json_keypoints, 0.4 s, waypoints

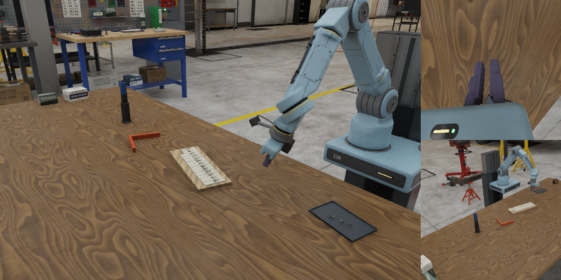R 585 -52 105, 10 -31 -95, -93 -36 2, 10. Base. Camera 1273 510 551, -58 -71 -40, -77 63 0
{"arm": {"points": [573.3, -15.8, 218.5, 598.8, -47.0, 104.5, 570.9, -57.9, 105.2]}, "base": [0.0, 0.0, 0.000]}

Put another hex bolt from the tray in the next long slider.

{"arm": {"points": [507.5, 141.1, 176.8, 568.2, 89.4, 85.9, 545.0, 70.4, 86.2]}, "base": [0.0, -0.1, 0.000]}
